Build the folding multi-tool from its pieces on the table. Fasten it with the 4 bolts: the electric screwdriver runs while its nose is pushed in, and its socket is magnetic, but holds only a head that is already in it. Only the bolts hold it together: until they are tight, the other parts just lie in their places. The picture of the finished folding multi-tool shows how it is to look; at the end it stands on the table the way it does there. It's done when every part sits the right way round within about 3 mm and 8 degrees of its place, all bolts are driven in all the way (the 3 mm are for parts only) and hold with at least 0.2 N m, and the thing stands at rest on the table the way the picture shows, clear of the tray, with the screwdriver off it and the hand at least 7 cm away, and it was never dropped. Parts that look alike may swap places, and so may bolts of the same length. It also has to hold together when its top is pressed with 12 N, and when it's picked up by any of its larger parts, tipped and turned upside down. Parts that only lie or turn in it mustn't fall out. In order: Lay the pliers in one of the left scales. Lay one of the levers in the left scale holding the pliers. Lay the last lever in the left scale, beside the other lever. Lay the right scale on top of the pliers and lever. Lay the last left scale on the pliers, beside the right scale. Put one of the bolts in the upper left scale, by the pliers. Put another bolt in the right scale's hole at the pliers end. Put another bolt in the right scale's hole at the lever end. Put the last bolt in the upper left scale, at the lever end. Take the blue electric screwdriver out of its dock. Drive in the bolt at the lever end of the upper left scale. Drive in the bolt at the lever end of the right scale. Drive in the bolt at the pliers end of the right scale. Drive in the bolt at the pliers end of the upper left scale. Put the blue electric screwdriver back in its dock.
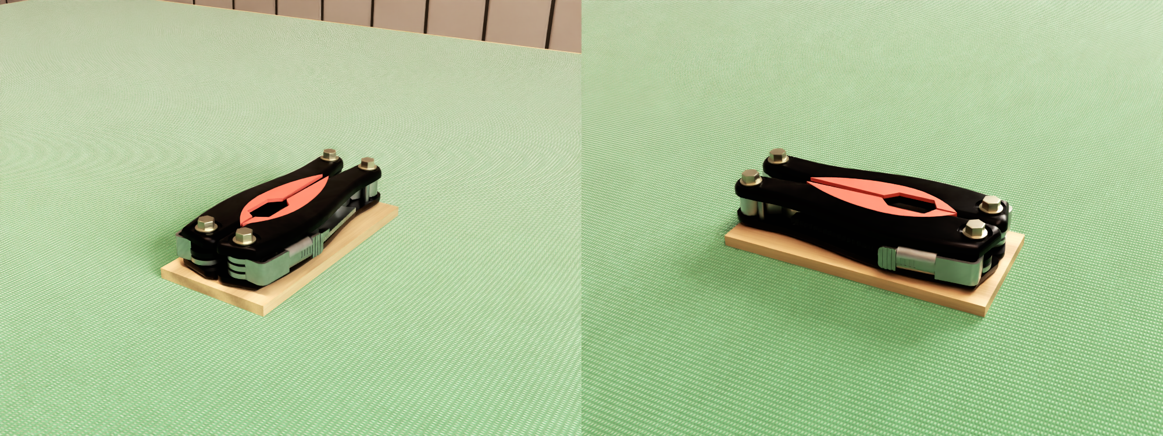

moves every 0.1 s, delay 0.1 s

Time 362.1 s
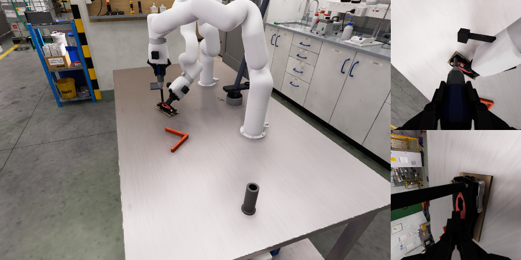C534 R464651536440559447545581539000e503527619 L453611547500600500598500480034e541531489

L500504500
L501503500
L501504500
hold
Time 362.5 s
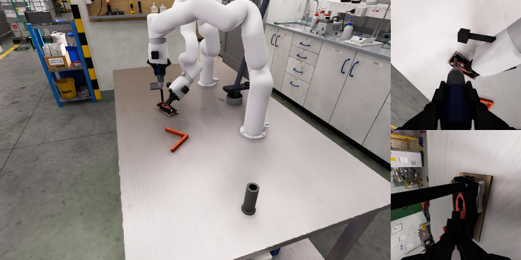C534 R464651536440559447545581539000e503527619 L453612547500600500598500480034e541531489

L500504500
hold
hold
hold
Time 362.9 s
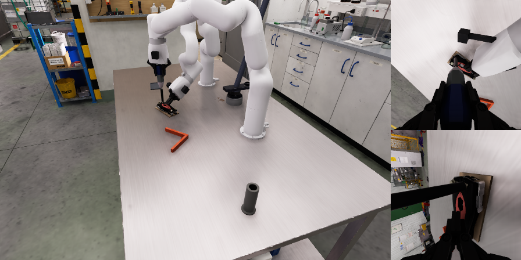C534 R464651536440559447545581539000e503527619 L453612547500600499598499480034e541531489

hold
hold
hold
Le504499505
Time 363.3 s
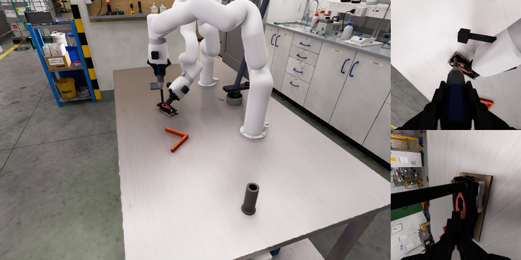C534 R464651536440559447545581539000e503527619 L453612547500600499598500480034e541531489

hold
L501503500
hold
L500504499
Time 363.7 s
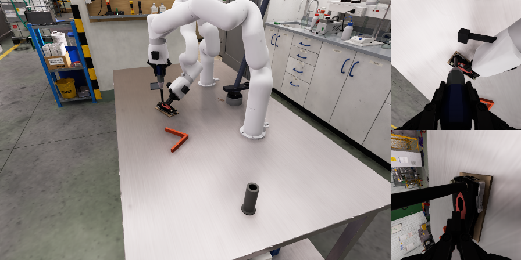C534 R464651536440559447545581539000e503527619 L453612547500600499598500480034e542531491

hold
hold
L500504500
hold
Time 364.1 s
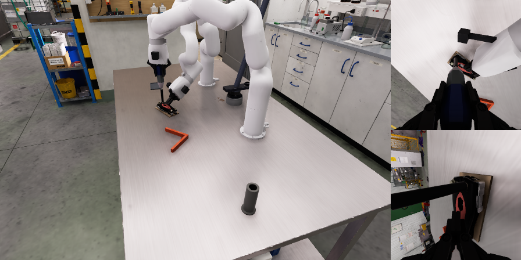C534 R464651536440559447545581539000e503527619 L453613547500600500598500480034e542531491

hold
hold
hold
hold
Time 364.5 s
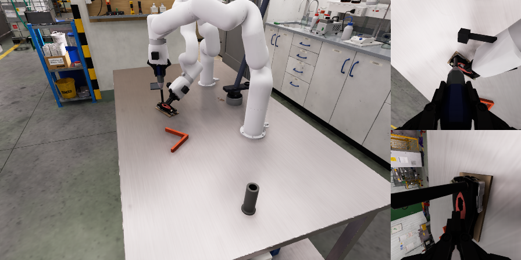C534 R464651536440559447545581539000e503527619 L453613547500600499598499480034e542531491

R500501500
R500503500
R500505500 L501504499
R500506500
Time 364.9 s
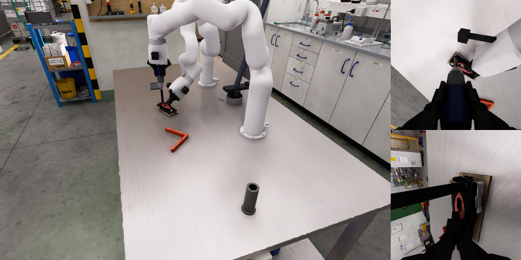C534 R464652536440559447545581539000e503527618 L453613547500600499598499480034e542531491

R500506500
R500507500 L500504500
L500505500
R500506501
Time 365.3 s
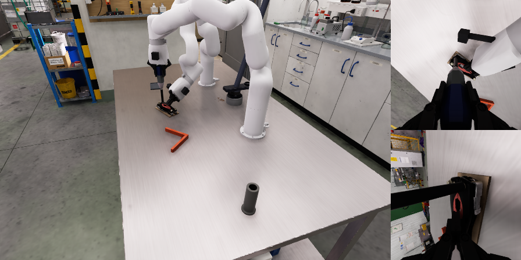C534 R464653536439558446544581538000e501528618 L453613547500600499598500480034e542531491

R500505501
hold
hold
L501505500
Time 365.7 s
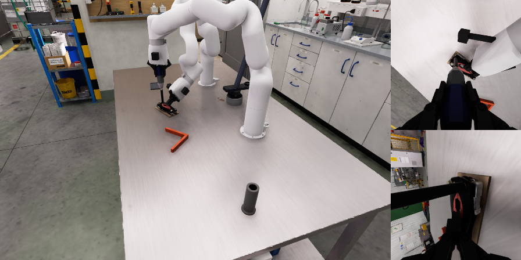C534 R464653536439558446544581538000e501528618 L453613547500600499598500480034e542531491

hold
hold
hold
hold
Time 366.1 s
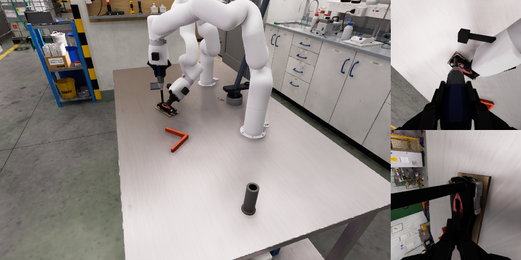C534 R464653536439558446544581538000e501528618 L453614547500600500598500481034e542531491

L500504500
hold
L500505499
hold
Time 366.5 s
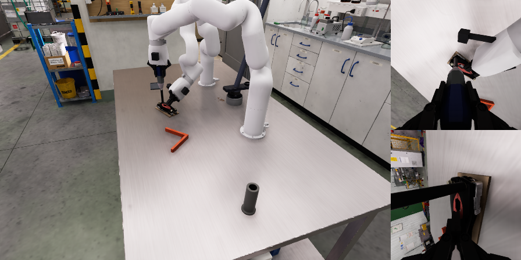C534 R464653536439558446544581538000e501528618 L453614547500600499598499480034e542531491

hold
hold
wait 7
Le503500505
hold
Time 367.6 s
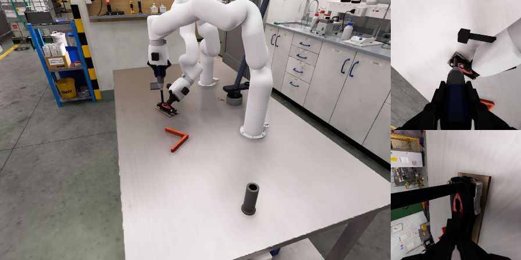C534 R464653536439558446544581538000e501528618 L453614547500600500598499480034e542531491

hold
hold
L501504500
L501503500
L500501500
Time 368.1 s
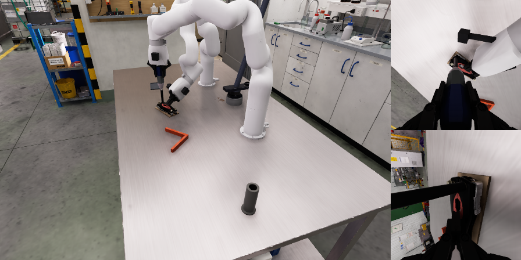C534 R463653536439558446544581538000e501528618 L453614547500600500598500480034e542531492

L500498500
L500495500
L500492500
L499488499
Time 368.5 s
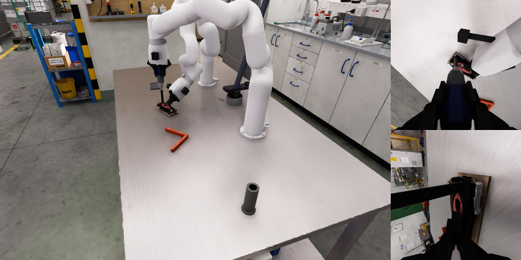C534 R463653536439558446544581538000e501528618 L453613547500600500598500480034e543531492

L498485498
L496488496
R500504501 L493491494
R500502501 L490495493
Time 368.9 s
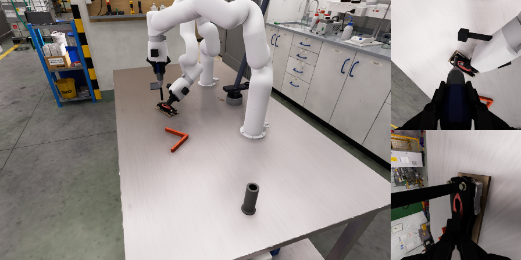C534 R463653536439558446544581538000e501528618 L453608546500600500598500480034e543531491

R500500501 L491498494
R500498501 L494499495
R500497501 L496498497
L497498498
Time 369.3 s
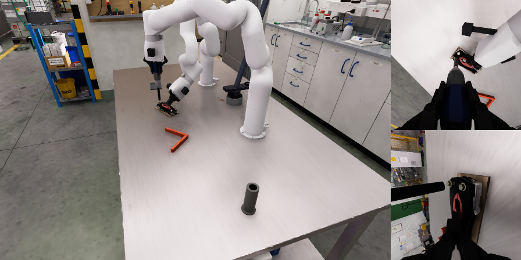C534 R464652537440559447545581539000e502528618 L449608543500600500598500480034e541531491

R500499500
hold
hold
hold
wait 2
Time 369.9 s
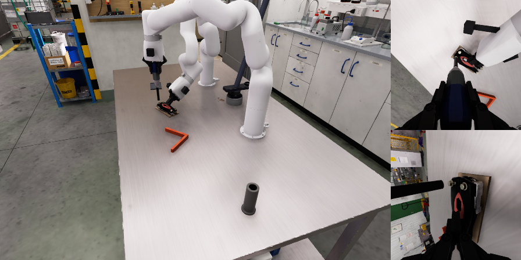C534 R464652536440559447545581539000e503528618 L448607543500600500598500480034e541532491

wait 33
L501501500
L501503500
L501504500
L500503500
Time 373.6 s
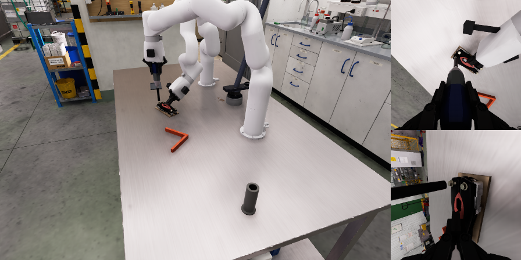C534 R464652536440559447545581539000e503528618 L449609543500600500598500480034e541532491

hold
hold
L500498500
hold
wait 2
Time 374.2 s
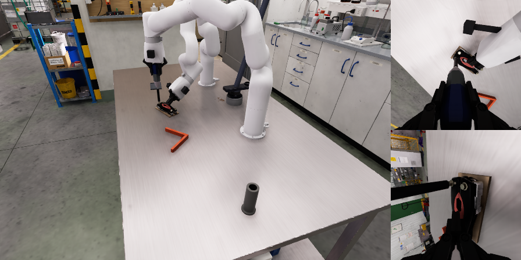C534 R464652536440559447545581539000e503528618 L449609543500600500598500480034e541532491

L500500500
L500501500
L500503500
L500503500
L500503500
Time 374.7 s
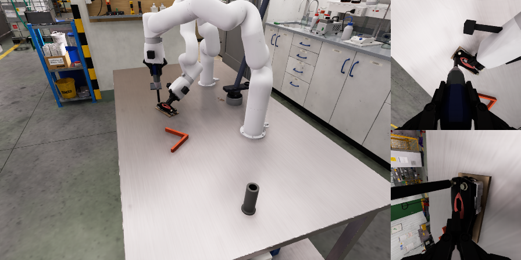C534 R464652536440559447545581539000e503528618 L449610543500600500598500480034e541532491

L501504500
L501505500
hold
L501505500
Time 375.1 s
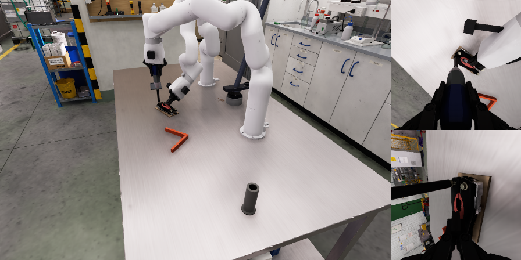C534 R464652536440559447545581539000e503528618 L449611543500600499598500480034e541532491

hold
L501505500
L501505500
L500503499
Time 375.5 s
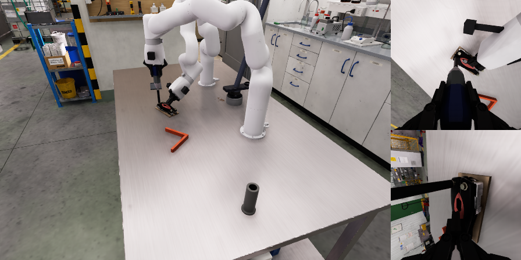C534 R464652536440559447545581539000e503528618 L449612543500600499598500480034e541532491

L500504500
hold
L500504500
hold
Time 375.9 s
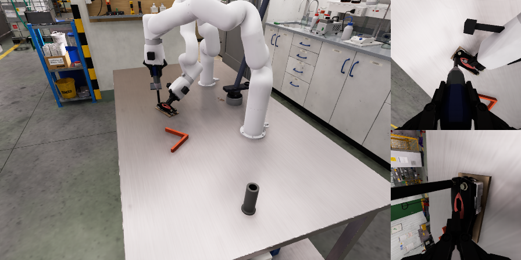C534 R464652536440559447545581539000e503528618 L449612543500600499598500480034e541532491

L501505500
L501505500
hold
hold
